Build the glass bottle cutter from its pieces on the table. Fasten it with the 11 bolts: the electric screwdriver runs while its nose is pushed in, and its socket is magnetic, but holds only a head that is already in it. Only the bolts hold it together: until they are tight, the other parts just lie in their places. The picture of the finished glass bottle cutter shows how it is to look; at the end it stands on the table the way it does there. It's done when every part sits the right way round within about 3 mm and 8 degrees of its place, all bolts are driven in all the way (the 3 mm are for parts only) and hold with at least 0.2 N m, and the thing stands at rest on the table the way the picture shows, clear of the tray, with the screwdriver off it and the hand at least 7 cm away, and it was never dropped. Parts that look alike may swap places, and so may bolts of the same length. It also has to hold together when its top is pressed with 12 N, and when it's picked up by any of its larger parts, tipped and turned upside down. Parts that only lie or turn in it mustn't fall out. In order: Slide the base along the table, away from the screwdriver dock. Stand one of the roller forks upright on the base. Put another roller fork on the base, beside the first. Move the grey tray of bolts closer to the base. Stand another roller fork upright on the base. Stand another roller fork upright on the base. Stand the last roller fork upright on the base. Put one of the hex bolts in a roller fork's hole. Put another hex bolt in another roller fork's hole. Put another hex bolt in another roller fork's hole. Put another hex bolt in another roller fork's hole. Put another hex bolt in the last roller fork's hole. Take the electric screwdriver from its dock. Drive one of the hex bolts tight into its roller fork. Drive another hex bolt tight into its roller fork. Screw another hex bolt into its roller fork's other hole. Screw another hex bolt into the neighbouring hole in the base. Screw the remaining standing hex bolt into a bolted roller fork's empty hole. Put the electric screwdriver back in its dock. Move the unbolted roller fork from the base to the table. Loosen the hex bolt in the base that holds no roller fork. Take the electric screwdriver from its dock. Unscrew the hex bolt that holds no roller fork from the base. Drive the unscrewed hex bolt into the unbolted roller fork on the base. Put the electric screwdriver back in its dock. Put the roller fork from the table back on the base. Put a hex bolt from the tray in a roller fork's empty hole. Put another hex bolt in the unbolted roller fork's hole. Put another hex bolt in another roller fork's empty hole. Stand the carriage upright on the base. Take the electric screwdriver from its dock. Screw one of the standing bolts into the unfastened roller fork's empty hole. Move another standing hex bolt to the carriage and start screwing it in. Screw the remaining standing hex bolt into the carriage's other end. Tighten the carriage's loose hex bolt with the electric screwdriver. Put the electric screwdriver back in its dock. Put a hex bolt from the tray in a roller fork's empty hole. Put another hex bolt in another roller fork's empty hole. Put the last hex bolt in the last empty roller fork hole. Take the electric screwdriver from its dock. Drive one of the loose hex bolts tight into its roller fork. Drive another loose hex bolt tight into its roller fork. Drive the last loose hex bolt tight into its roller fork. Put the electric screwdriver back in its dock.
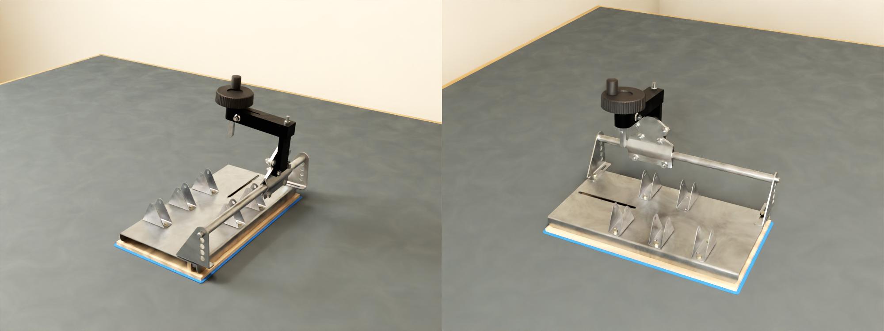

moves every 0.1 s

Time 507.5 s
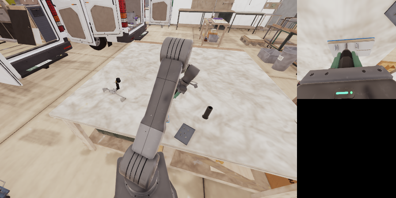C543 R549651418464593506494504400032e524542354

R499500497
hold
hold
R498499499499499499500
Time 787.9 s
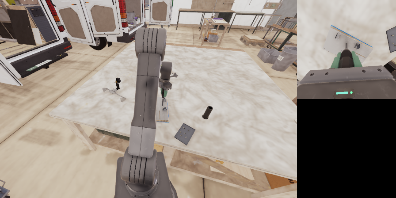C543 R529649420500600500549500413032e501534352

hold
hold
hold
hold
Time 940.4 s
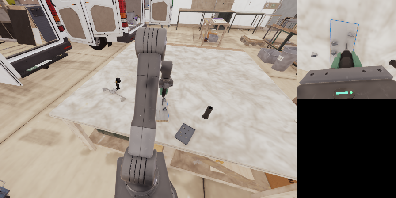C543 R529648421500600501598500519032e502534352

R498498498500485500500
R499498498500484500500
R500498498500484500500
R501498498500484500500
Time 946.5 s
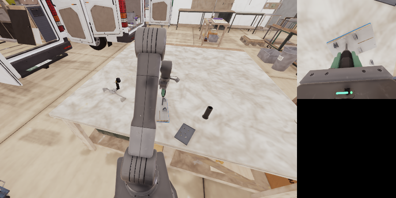C543 R529648420501600500454500411032e501533352

R500498499500555500500
R500498498500555500500
R500498498500556499500
R499498498500556500500
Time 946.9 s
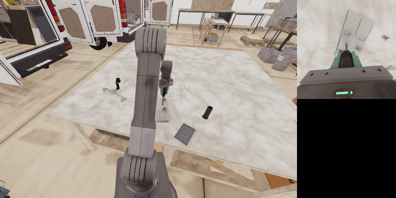C543 R530647420501600499404501473032e501533352

R499498499500555500500
R499498499500555500500
R499499499500555500500
R499498499500555500500
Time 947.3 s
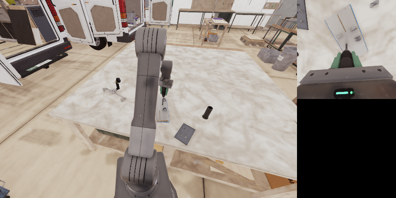C543 R529647420500600499409501542032e502533352

R499498499500556500500
R498498499501556499500
R499498499501555499500
R499498499500555500500
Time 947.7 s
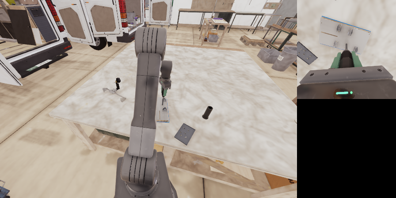C543 R529647420500600500479500598032e501533351

R500499499500556500500
R500499499500556500500
R499498499501555500500
R499498499501555500500
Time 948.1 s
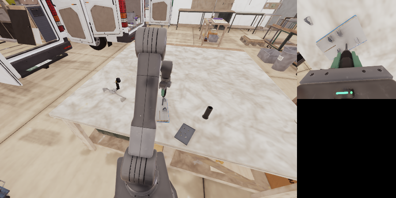C543 R529648420500600500557500582032e502533351

R499498500500555500500
R500498500500555500500
R500499500500541499500
R500500500500520499500
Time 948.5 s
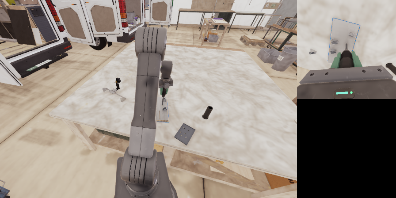C543 R529648420500600501598500522032e501533351

R499500500500501500500
R498499499500489500500
R499498498500485500500
R499498498500484500500
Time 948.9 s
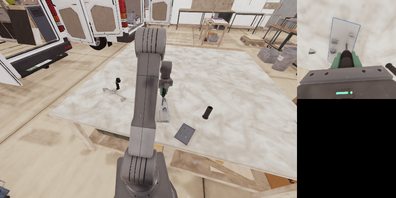C543 R529648421500600500595500530032e501533352

R500498498500484500500
R500498499500483500500
R501498499500483500500
R500498499500484500500
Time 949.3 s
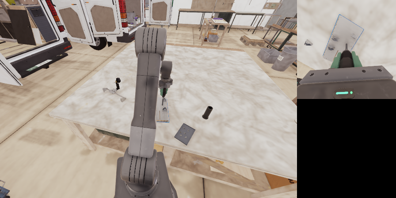C543 R529648420500600500585500553032e502533352

R499497499500484500500
R498497500500484500500
R499498499500479500500
R499500498500471500500
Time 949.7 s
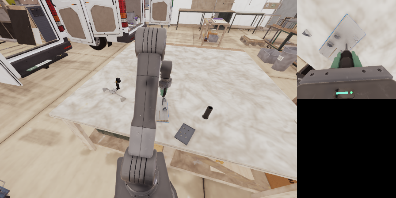C543 R529648421500600500568500573032e501533352

R500500498500462500500
R500500498500453501500
R500499499500447501500
R500499499500445500500
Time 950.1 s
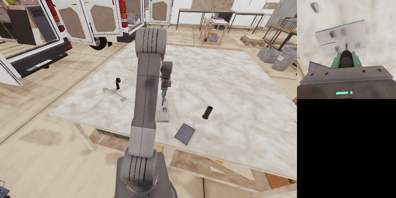C543 R529648420499600500509500600032e502534352

R500498499500445500500
R500498499500446500500
R500498499500446500500
R500499499500445500500
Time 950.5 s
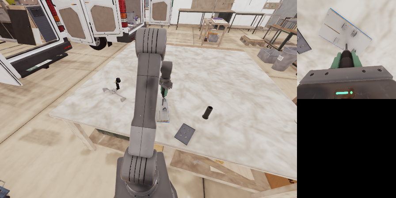C543 R529648420500600499434501575032e502534352

R499498499500445500500
R500498499500445500500
R500498499500445500500
R500499499500445500500
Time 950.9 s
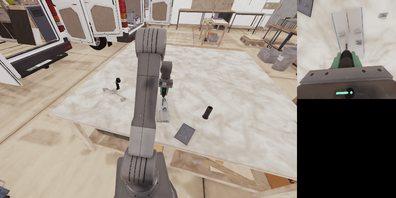C543 R530649420501600499400501504032e502534352

R499499499500445500500
R499498499500446500500
R499498500501446500500
R499498500501445500500
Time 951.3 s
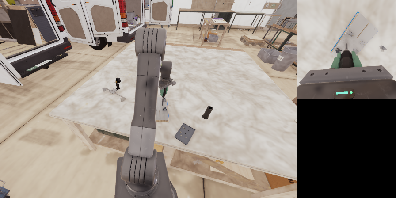C543 R529649420501600499428500431032e501534352

R500498499500445500500
R500498498500445500500
R500498498500445500500
R499498499500445500500
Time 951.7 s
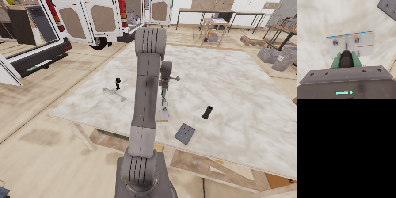C543 R529649420501600500501500400032e501533352

R499498499500445500500
R499498499500446500500
R499497499501460500500
R499498500501481500500
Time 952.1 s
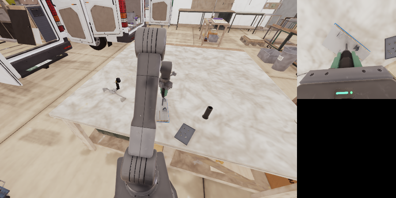C543 R529648420501600501567500426032e501533351

R500498499500495500500
hold
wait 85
R499498499
R499497500
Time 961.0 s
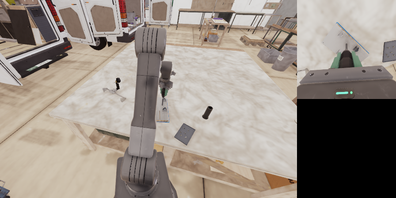C543 R529648420501600501571500429032e501533352

R500496500500506500500
R500496500500527500500
R500497499500546500500
R499498498500554500500
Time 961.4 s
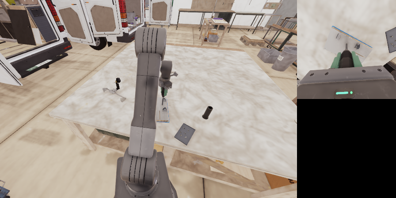C543 R529648421501600500541500409032e501533351

R499498498500555500500
R500498498500555500500
R500499499500555500500
R500499499500555500500
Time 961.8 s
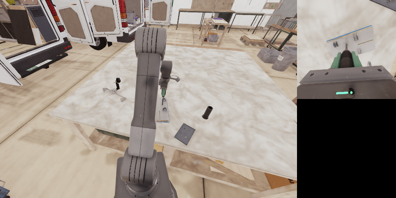C543 R530648420501600500471500404032e501533352

R499499499500555500500
R499498499500556500500
R499499499500556500500
R500498498500555500500
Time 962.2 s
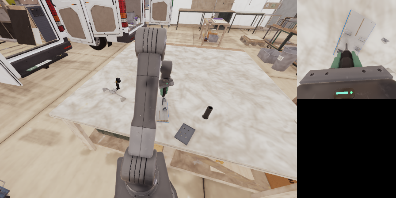C543 R529648420501600499406500465032e502533352

R499498498500555500500
R499498498500556500500
R499498499500556500500
R499498499500555500500
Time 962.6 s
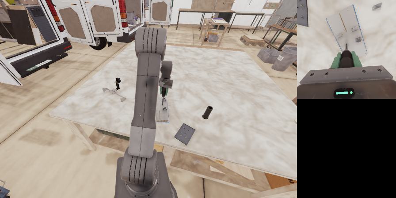C543 R529648420500600499410500545032e502533352

R499498500500555500500
R499498500500555500500
R500498499500556500500
R499498499500556500500
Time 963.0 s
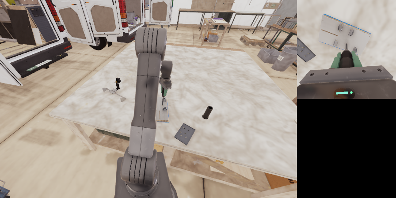C543 R529648420500600499461500592032e502533352

R499498500500555500500
R499499500500555500500
R500499499500555500500
R500498499500555499500
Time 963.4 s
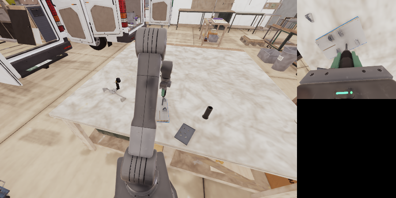C543 R529648420499600500541501591032e502533352

R500498499500556499500
R499499499501556500500
R499499499501549500500
R500499499500528500500
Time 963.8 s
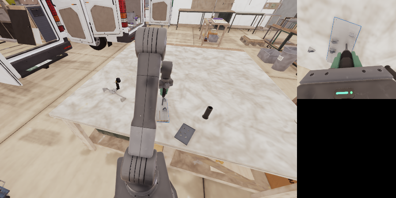C543 R529648420500600501597500526032e502533351

R500500499
R499501499500501500500
R499500499500494500500
R499499499500473500500
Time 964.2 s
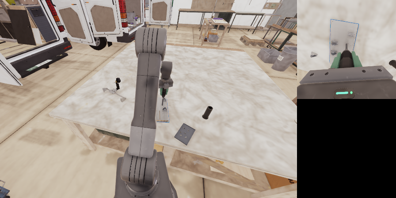C543 R529649421500600501598500521032e502534352

R500498499500454500500
R500498499500446500500
R499498499500445500500
R499498499501445500500
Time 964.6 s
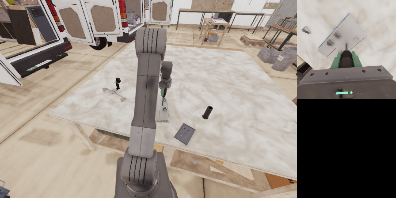C543 R529649420500600500558500581032e502534352

R499498499501445500500
R500498499500445500500
R500498499500444500500
R500498499500444500500
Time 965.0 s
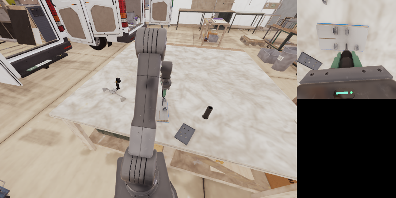C543 R529649420499600500481500598032e502534352

R500498498500445500500
R500498499500445500500
R500498499500445500500
R499498499500445500500
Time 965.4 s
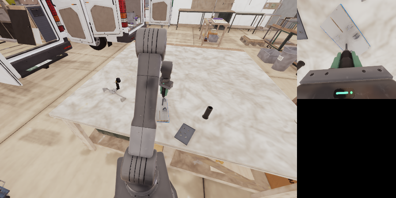C543 R529648420500600499415500553032e502534352

R499498499500444500500
R499498498500444500500
R500499498500445500500
R500499499501445500500
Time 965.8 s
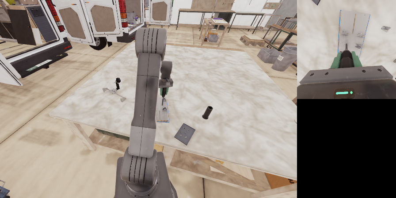C543 R529648420500600499403500475032e502534352

R500498499501444500500
R499498499500444500500
R499498500500445499500
R500498500500445500500
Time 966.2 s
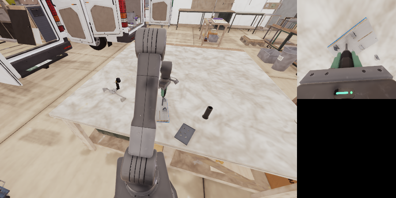C543 R529649420501600499453500412032e501534352

R500498499501445500500
R500498499501445500500
R499498499500444500500
R499498499500444500500
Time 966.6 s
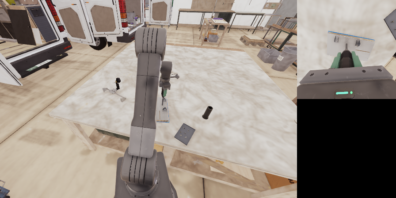C543 R529648421501600500532500405032e501533352

R500498499500451500500
R500498499500472500500
R500498499500491500500
hold
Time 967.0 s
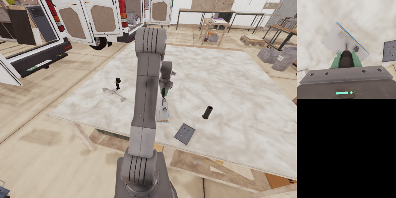C543 R529648421501600500571500429032e501533352

hold
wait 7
R499498499500499500500
hold
hold
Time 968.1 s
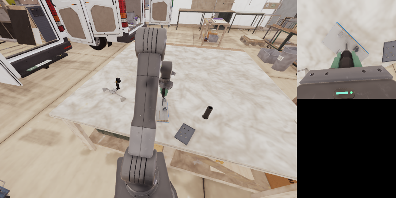C543 R529648420501600500571500430032e501533352

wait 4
R500496500500502500500
R500496500500519500500
R500497499501540500500
R500498499500552500500
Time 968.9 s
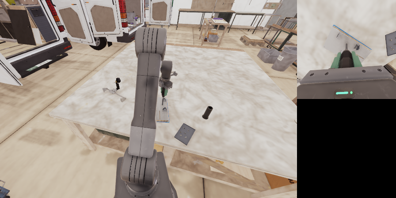C543 R530648421501600500548500412032e502533352

R499498499500555500500
R499498499500555499500
R499498498500555499500
R499498498500555500500
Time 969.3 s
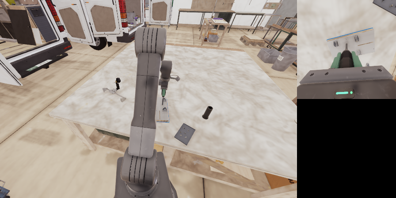C543 R530648421502600500469500405032e501533352

R500498498500555500500
R500498499500555500500
R499498499500556500500
R498498498500556500500
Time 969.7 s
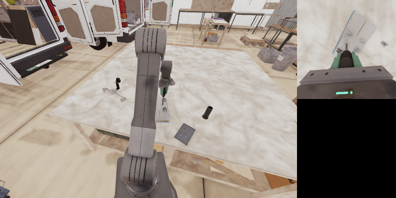C543 R530648420501600499415500448032e501533352

R498498498500555500500
R499498498500555500500
R500499499500555500500
R500499499500556500500
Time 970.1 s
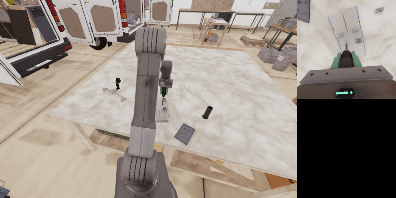C543 R529647420500600499404501527032e502533352

R499498499500556500500
R499498499500555500500
R499499500500555500500
R499499500500556499500
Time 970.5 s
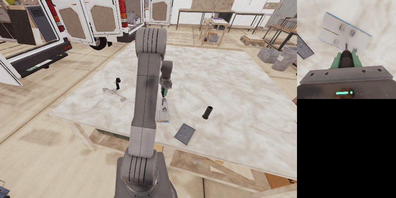C543 R529648420499600499463501593032e502534352

R499499500500556499500
R499498499501555500500
R499499499501555500500
R500498499500555500500
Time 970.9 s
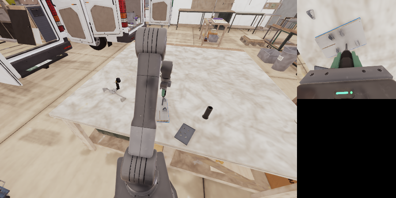C543 R529648420499600500543500590032e502533352

R500499499500555500500
R500498499500556499500
R499498499500554499500
R499498500500537500500
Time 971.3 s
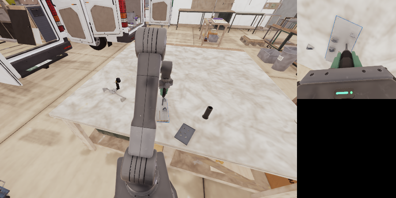C543 R529648420500600500595500531032e501533351

R499499500500516500500
R500500499
R499500499500498500500
R499500499500481500500
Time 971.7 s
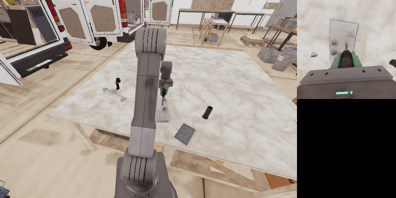C543 R529649421500600500598500518032e502534352

R499499499500460500500
R500498498500448500500
R500498498500445501500
R499498498500445501500
